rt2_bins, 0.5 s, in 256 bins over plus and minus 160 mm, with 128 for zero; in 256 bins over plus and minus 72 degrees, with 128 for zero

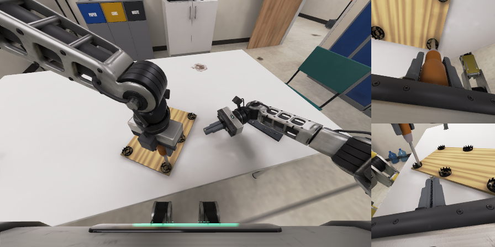R 394 -86 61, -33 92 -21, 94 34 0, 2. L 276 65 141, 0 1 -100, -39 -92 0, 37. Base. Head 0 52. Camera 115 0 465, 62 0 -79, 0 -100 0

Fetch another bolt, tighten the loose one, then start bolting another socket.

0 128 128 128 128 128 128 255 128 128 126 128 128 128 193 128 128 128 128 128
